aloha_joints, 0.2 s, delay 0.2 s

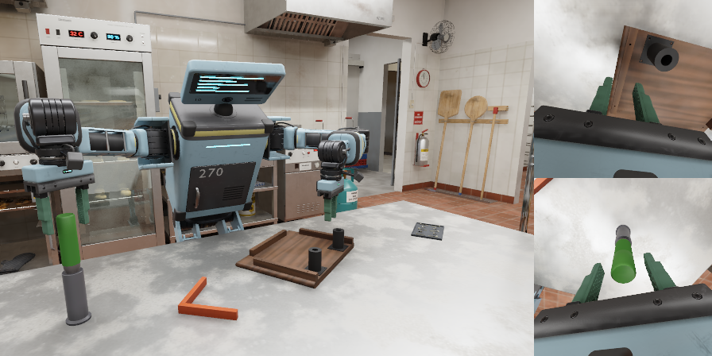R joints 132 60 -89 69 91 -102 -25, 566 -503 213, 0 0 -100, 57 -82 0, 62. L joints 119 47 -90 109 88 -88 -88, 495 217 97, 0 0 -100, 50 -87 0, 32. Torso joints 352. Base. Camera 1322 -444 421, -87 45 -19, 46 89 -1
[2.073, 0.817, -1.575, 1.895, 1.533, -1.544, -1.538, 0.29, 2.300, 1.041, -1.558, 1.206, 1.597, -1.772, -0.436, 0.56, 0.352, 0.000, 0.000, 0.000]

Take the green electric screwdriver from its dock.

[2.073, 0.817, -1.575, 1.895, 1.533, -1.544, -1.538, 0.29, 2.212, 1.066, -1.556, 1.242, 1.584, -1.686, -0.427, 0.56, 0.352, 0.000, 0.000, 0.000]
